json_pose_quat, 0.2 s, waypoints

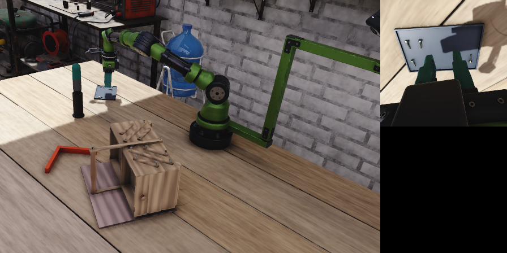R 56 -563 56, 2 -4 -100, 59 81 -2, 29. Camera 1016 626 708, -71 -51 -49, -63 77 12
{"arm": {"position": [0.056, -0.563, 0.056], "rotation": [0.014, 0.309, 0.951, -0.017], "gripper": 0.029}}

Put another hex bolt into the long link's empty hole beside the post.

{"arm": {"position": [0.037, -0.584, 0.046], "rotation": [0.010, 0.354, 0.935, -0.026]}}
